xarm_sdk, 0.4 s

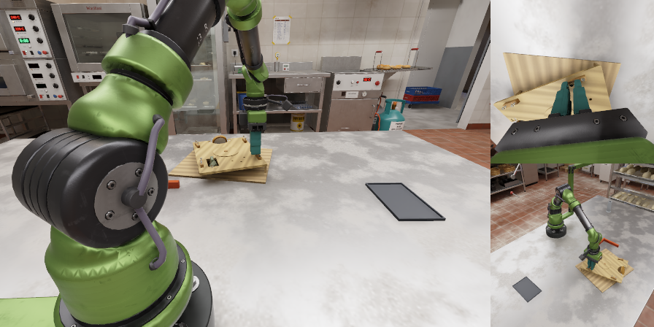R 467 -170 60, 0 0 -100, -100 -6 0, 11. Camera -174 -122 314, 90 -2 -43, -3 -100 -1
arm.set_servo_cartesian([467.1, -170.4, 59.5, -179.9, -0.3, -86.7])
arm.set_gripper_position(101)

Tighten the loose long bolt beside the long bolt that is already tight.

arm.set_servo_cartesian([462.3, -171.0, 59.3, -180.0, -0.3, -55.1])
